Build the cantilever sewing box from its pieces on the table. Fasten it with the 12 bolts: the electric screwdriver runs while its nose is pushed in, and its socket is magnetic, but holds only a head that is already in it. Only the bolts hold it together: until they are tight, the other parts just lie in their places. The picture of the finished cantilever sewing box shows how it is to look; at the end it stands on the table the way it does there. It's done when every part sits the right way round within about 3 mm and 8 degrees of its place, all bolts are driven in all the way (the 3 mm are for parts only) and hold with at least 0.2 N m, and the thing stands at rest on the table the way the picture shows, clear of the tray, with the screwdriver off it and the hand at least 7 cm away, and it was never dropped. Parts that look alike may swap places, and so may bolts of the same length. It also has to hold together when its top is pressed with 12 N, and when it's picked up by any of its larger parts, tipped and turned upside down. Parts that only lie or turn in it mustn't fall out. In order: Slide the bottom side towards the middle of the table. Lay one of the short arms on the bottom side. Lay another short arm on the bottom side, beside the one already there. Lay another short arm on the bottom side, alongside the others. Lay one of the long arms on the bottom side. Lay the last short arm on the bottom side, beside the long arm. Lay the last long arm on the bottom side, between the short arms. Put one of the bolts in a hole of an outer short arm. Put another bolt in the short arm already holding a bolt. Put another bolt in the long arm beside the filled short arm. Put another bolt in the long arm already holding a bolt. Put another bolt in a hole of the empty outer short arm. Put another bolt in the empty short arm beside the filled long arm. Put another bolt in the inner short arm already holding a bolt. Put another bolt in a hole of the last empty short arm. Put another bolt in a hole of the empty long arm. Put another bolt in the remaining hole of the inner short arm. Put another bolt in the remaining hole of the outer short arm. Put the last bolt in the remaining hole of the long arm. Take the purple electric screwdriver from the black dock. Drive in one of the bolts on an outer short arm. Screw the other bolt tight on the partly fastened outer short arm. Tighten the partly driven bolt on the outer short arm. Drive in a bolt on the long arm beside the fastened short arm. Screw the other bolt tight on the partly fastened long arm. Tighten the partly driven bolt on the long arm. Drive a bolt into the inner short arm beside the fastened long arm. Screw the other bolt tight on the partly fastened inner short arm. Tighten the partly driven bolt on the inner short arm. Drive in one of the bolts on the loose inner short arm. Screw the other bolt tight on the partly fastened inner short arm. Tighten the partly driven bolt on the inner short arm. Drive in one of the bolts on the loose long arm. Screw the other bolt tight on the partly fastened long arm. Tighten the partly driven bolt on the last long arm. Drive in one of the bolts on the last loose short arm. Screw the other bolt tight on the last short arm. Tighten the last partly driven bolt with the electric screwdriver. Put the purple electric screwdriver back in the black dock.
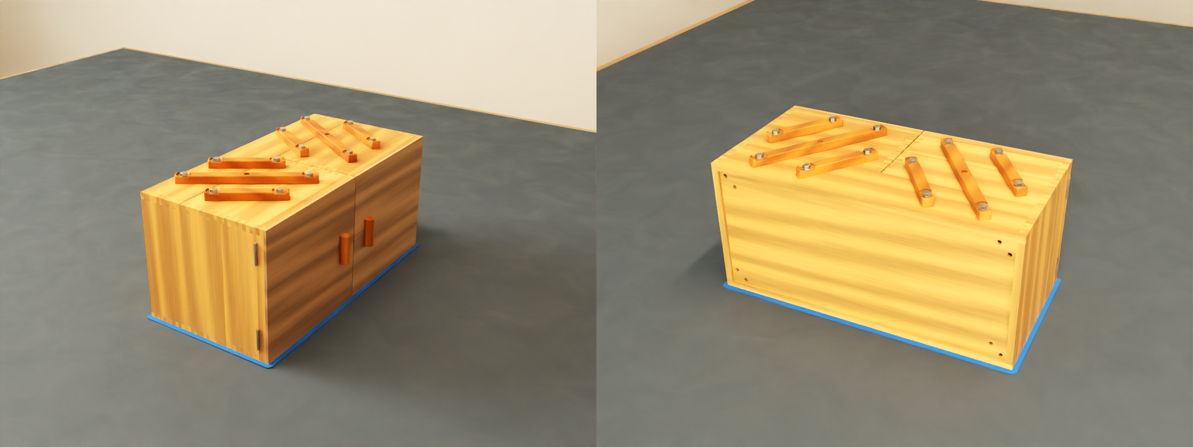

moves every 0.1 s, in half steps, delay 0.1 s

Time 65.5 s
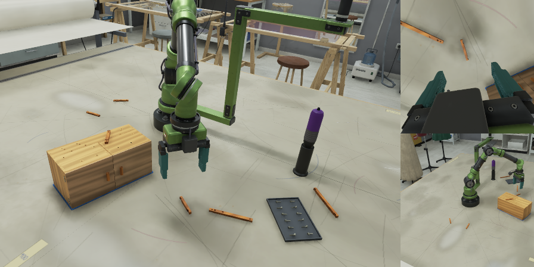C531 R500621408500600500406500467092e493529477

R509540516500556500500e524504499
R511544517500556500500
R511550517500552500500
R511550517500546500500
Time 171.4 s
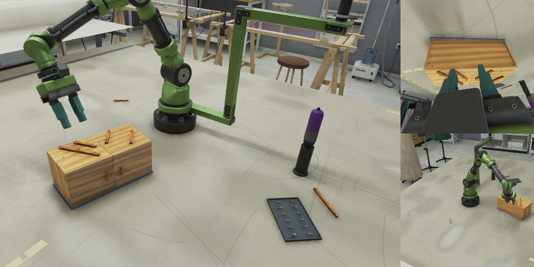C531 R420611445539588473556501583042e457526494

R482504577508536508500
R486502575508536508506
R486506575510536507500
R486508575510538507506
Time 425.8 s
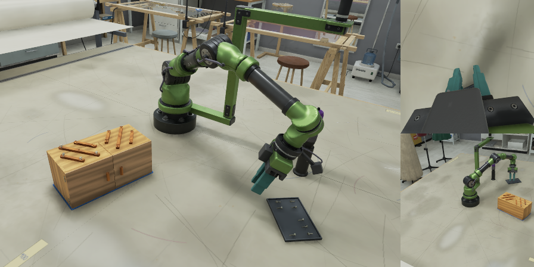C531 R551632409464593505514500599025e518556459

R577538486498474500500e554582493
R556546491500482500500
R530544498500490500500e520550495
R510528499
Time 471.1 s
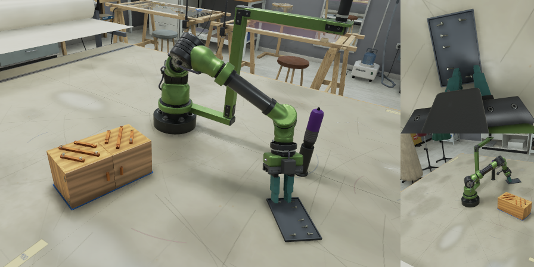C531 R568643409506593463401501485026e498555453

R498504500
R498506500
R500508500
R502508500
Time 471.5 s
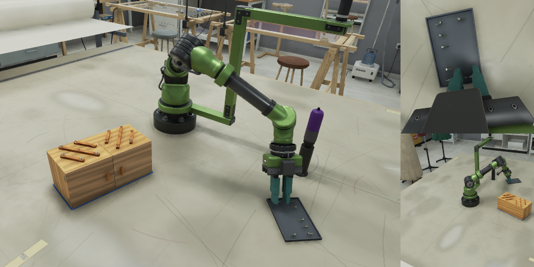C531 R568644409506593463401500485022e498556453

R500506500
R500504500500500500503
R500504500
R500504500
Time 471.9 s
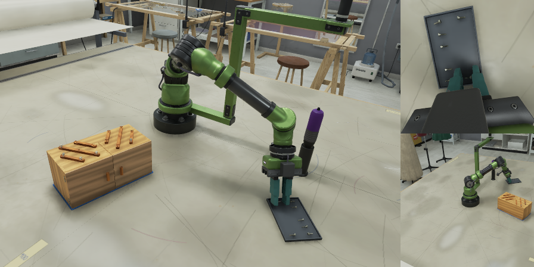C531 R568645410506593463401500485022e499556453

R500504500500500500496
hold
hold
hold
hold
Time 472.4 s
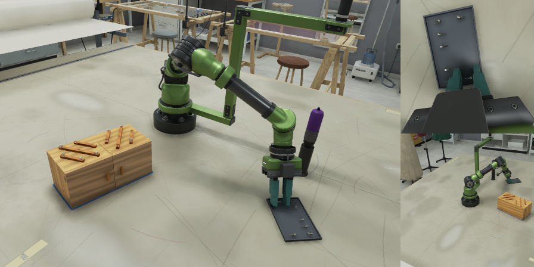C531 R568645409506593463401500485025e499556452

R502504500500500500496
hold
R502504500500500500496
hold
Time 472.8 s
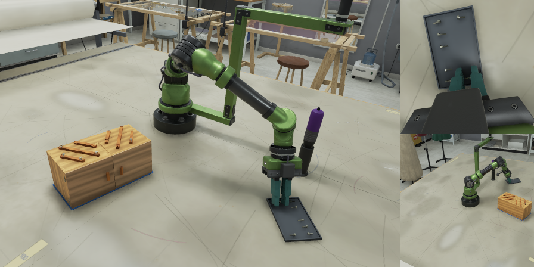C531 R568645409505593463401500486017e499557452

R500502500500500500496
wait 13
R500500500500498500500
R502488500500492500500
R504478498500482500500
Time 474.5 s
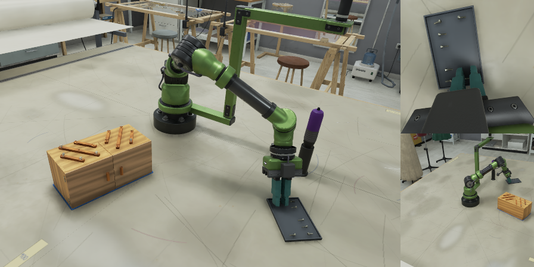C531 R568645409506593463401500484014e499557453

R506478492500464500500
R507490488500456500500
R505504490500464498500
R502514494500476498500e483520487
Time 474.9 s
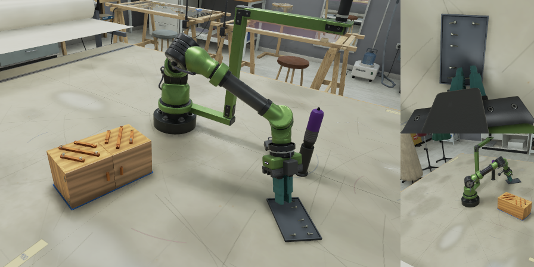C531 R569642408515593466408500460014e495556452

R500516498
R500510500
R500506500
R500504500
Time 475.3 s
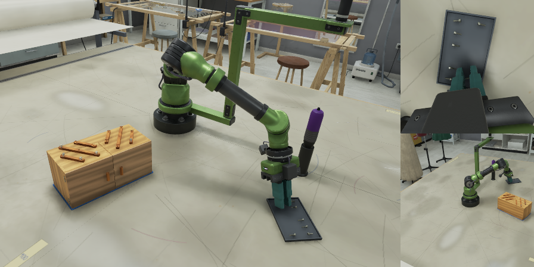C531 R569645407518593467411501454014e493559451

R500504500
R500504500
R500504500
R500502500500500500514
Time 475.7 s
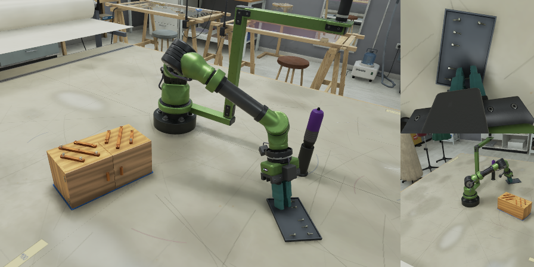C531 R569645407518593467411501454014e493559450

R500502500500500500507
hold
hold
hold
hold
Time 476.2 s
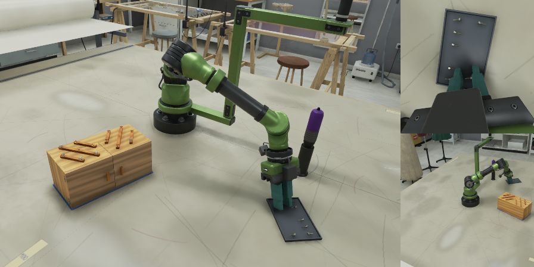C531 R569645407518593467411501454021e493559450

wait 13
R500502500500500500504
R500492500504502502500
R500480502508508504500
R502474502516520507500
R502478506527532513505
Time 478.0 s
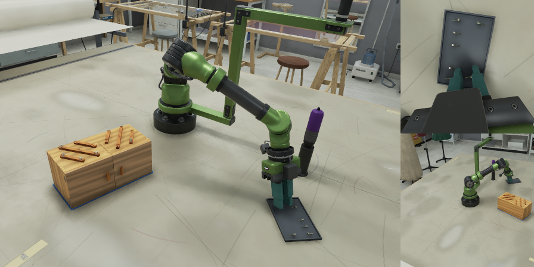C531 R569643407516594469410501456021e494558451

R502486508537540512500
R502492508541544510500
R502498506542544508500
R502500508542544504500
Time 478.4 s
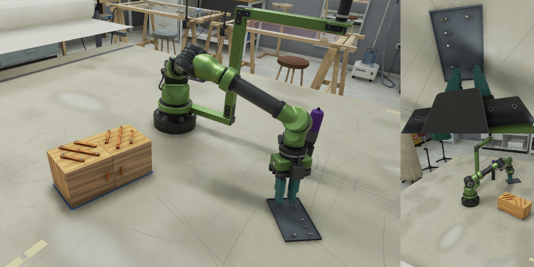C531 R570640409502600490402501482026e503562451

R500500506542544500500
R500500504542544496503
R502502504540544494500
R502500504540544490500
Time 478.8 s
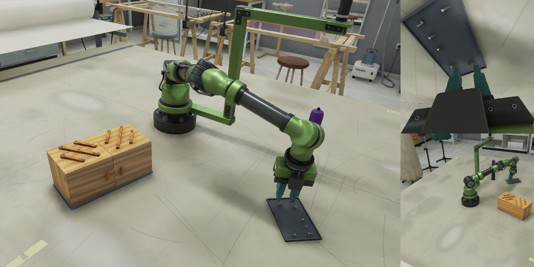C531 R570640410504598521401501515026e511572449

R502500502539544486500
R500500500539544484496
R500500500537544480500e455538480
R498500500535544476496
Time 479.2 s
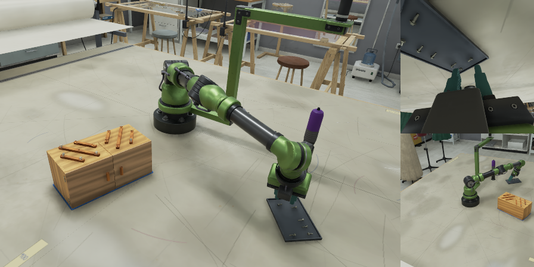C531 R571640411524586545411500546029e511582447

R498500500533544474506
R498502500531544472500
R498502502528544469500
R496502502524542469500
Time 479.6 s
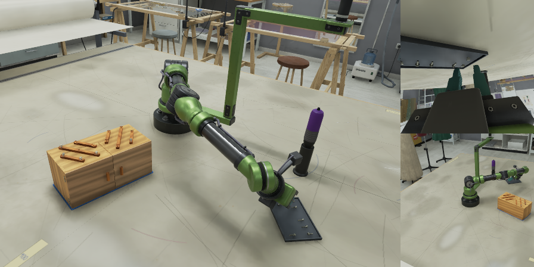C531 R570640411554567551431500572025e494588443

R496500500519534473500
R498500500513524479500e438534507
R500500500505514488500
hold
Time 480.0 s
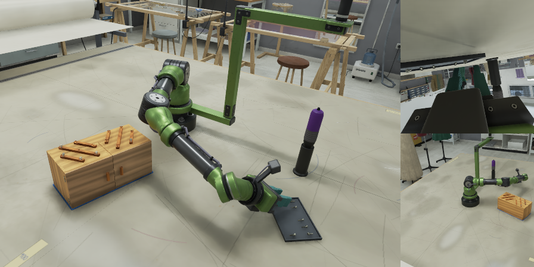C531 R570640411577547543452500588025e475595443

R498500500500500500500
hold
R500500500
hold
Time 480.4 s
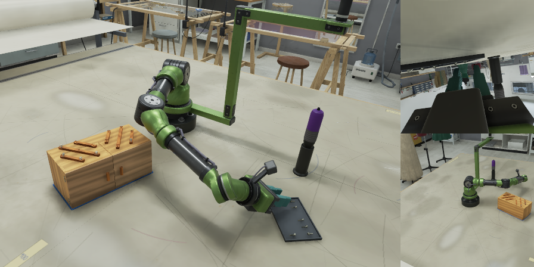C531 R569640411579545541454500589025e473596443

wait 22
R500500500500500500486
R498502498500498500500
R494502496500494500500
R494504498
R496504500
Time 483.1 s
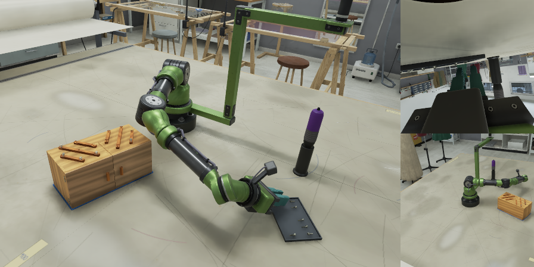C531 R569640410578545543452500588011e475596443

R500504500
R500504500
R500504502
R498504502
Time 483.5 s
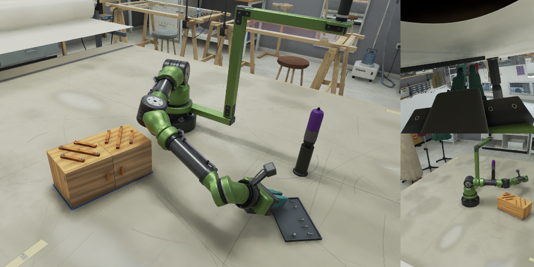C531 R568641410578545543451500587011e475596443

R498504500
R500506498
R500506498
R500506500
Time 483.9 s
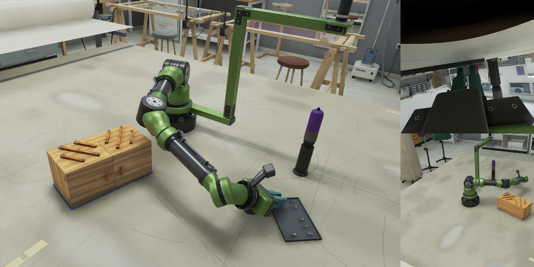C531 R568642410578545543451500587011e475597443

R500506502
hold
R500504500
R500504498500500500489
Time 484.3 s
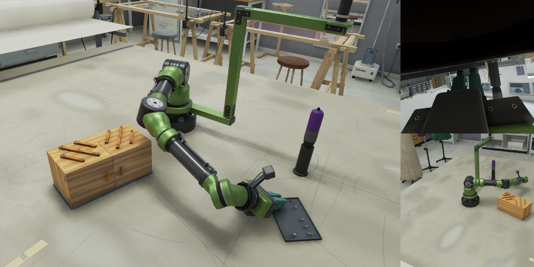C531 R568643411578545543451500587011e475598443

hold
R500504500
hold
hold
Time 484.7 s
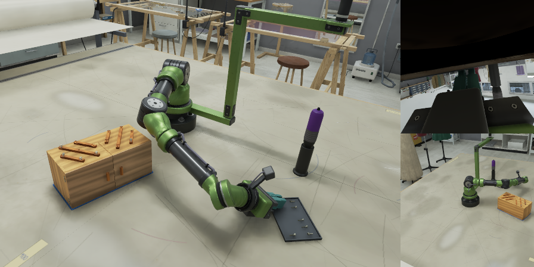C531 R568644410578545544451500587006e475598443

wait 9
R500502500
R496492500498500502500
R490476503498502504500
R468462508496508508500
R445458513493516514500e417442520
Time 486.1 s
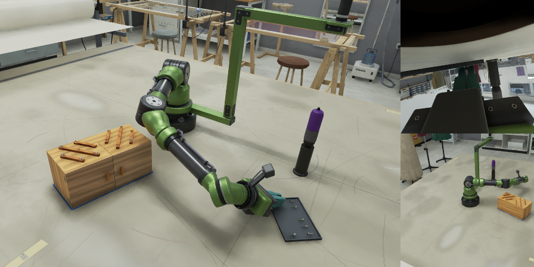C531 R567641411578546543452500588006e474596443

R427464514491520520500
R423472512491520522500
R421478512493520522500
R419476512493520522500e438426549
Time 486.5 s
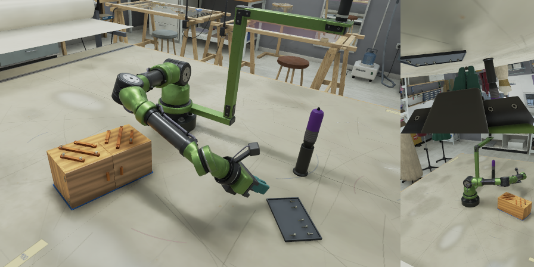C531 R553634413576559529464500593006e456581449

R419474512493522524500
R423474512495522524500
R422476510495520524500e471426556
R420476508497520524500
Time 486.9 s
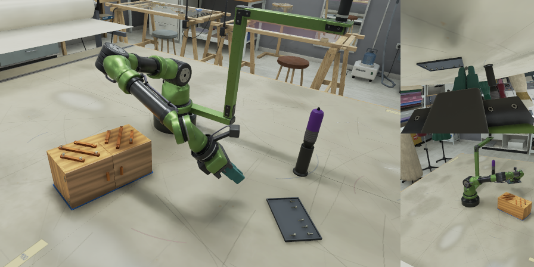C531 R536629416568572514480500598006e445564461

R420474510497522524500
R421474512499522526500
R422474510499522526500e503438560
R424476510501522524500
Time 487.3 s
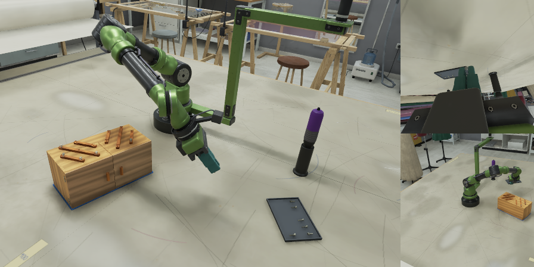C531 R519623418555584502496500600006e442549474

R424478510501520524500
R422478508503520526500
R422476506503522526500
R426476506505522524500e524462539
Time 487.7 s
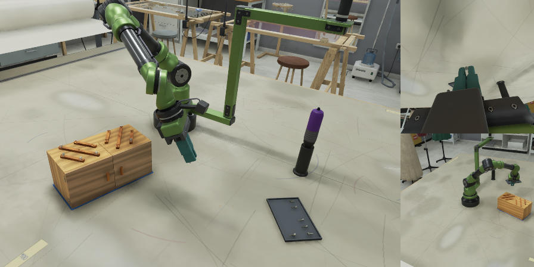C531 R503618420538592495512500599006e445537486

R426478508505522524500
R426478510507522524500
R424478510507522524500
R424478508507522524500e525480519
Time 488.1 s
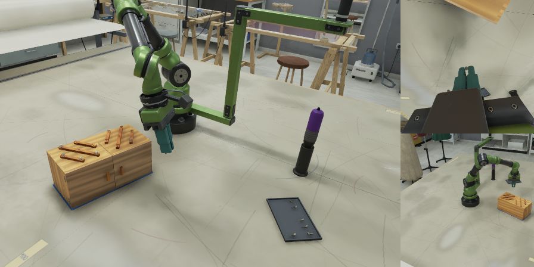C531 R487613422521598494528500596006e451529494

R422476508509522524500
R420476510511522523500
R419478512511522523500
R417482512511522523500e506498498
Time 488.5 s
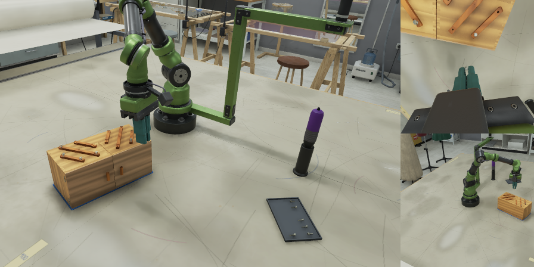C531 R470608424503600498543500590006e456526497

R416482510513522521500
R418482506515522521500
R420488504515520519500
R422500504513520519500
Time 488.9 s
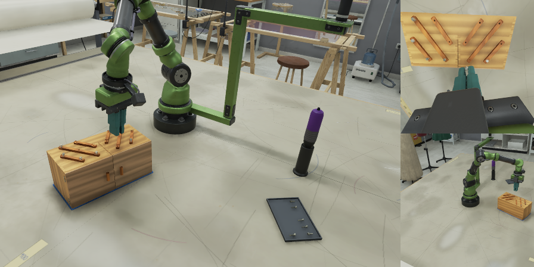C531 R452604426488599509558500582006e457526495

R442514503511516513500
R468524502506508508500
R486520503502502504500
hold
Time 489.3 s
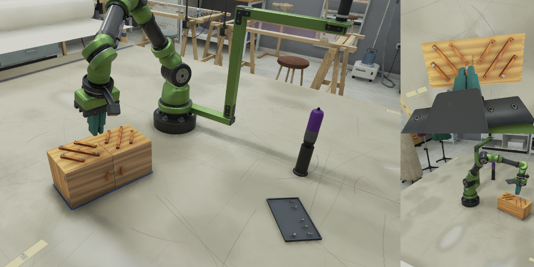C531 R440606426480596518567499575006e454529490

R498502500
hold
R500500500
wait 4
R500504500
R500508498
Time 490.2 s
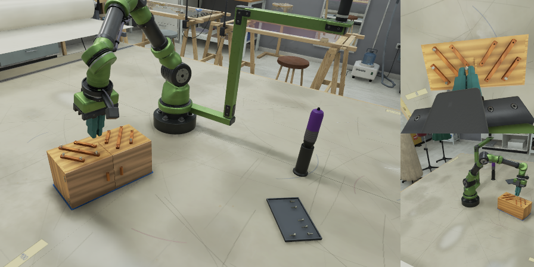C531 R439607427479596518567500575006e454529490

R500512498
R500512498
R500512500
R500512500
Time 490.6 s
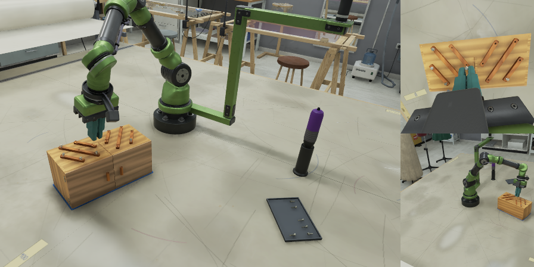C531 R439609426479596518567500575006e454530489

R500512500
R500512500
R500510498
R500510498e490506497
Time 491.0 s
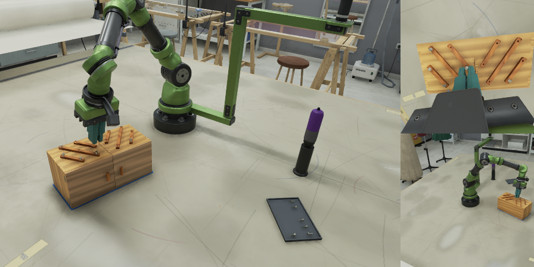C531 R439612426479596518567500575006e453531489

R500508500
R500508502
R500506500
R500506500
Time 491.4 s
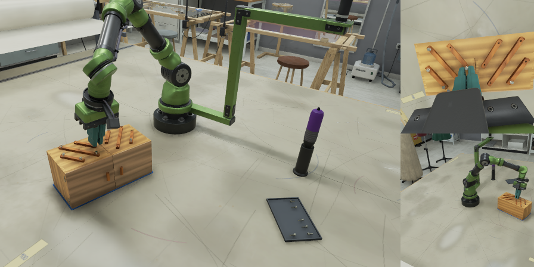C531 R439614426479596518567500575006e452531488

hold
R500502500
R500502498
R500504500
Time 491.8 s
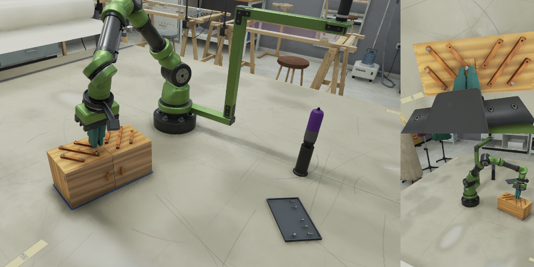C531 R439615426479596518567500575006e451532488

hold
R500502500
hold
R500502500
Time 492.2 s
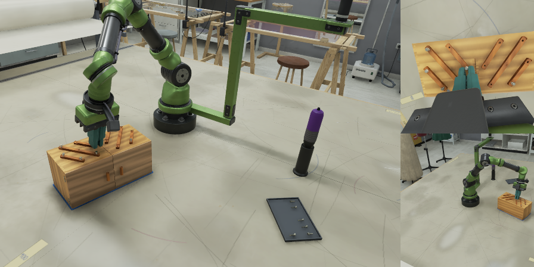C531 R439615426479596518567500575006e451532488

R498502500
hold
R496500500
R498500502
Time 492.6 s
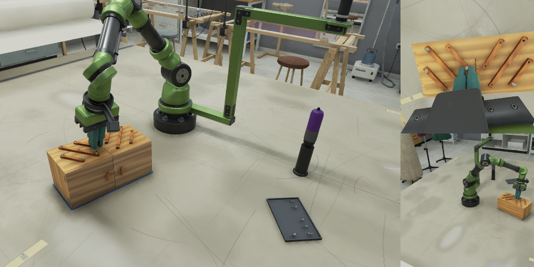C531 R439616426479596518567500575006e451532488

R500500504
R502500504
R502500502
R504502500
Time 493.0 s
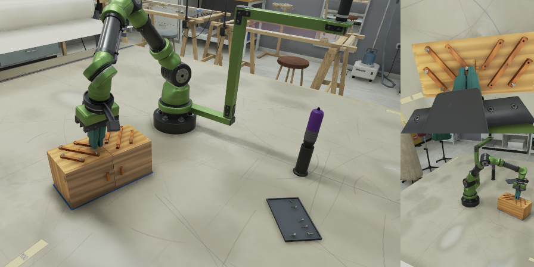C531 R439616426479596518566500575006e451532488

hold
R500502498
hold
R498502498
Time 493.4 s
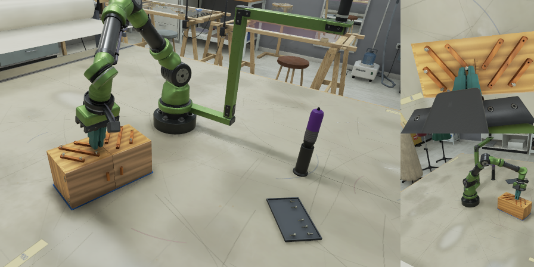C531 R439616426479596518567500575006e451532488

R498504498
hold
R500502500
hold
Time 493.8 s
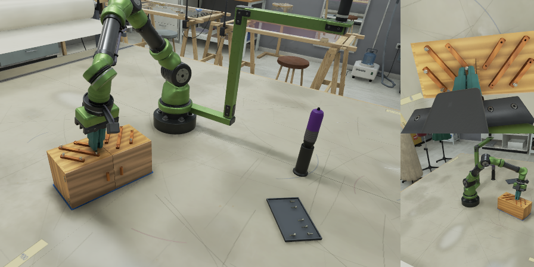C531 R439617426479596518567500575006e451532487

R500502500
R500502500
hold
hold
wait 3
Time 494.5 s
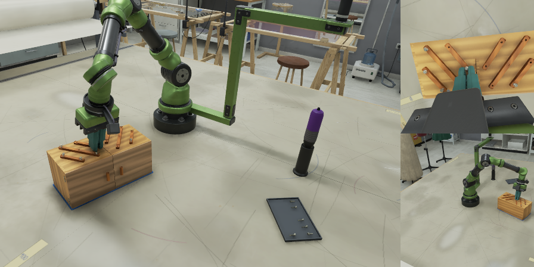C531 R439617426479596518567500575006e451532487

hold
R500502500500500500514
R500502500500500500506
hold
hold
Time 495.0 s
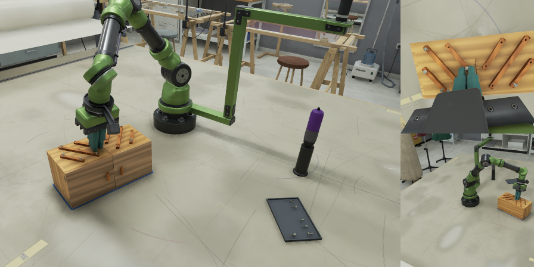C531 R439617426479596519567500575014e451532487

hold
hold
R500500500
hold
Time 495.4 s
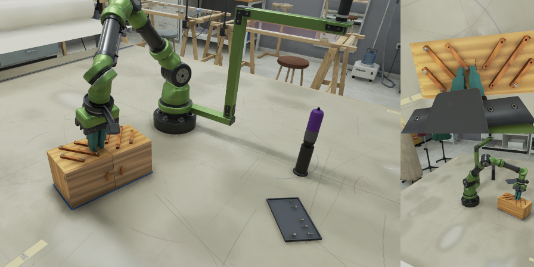C531 R439617426479596519567500575012e451533487

hold
hold
hold
hold
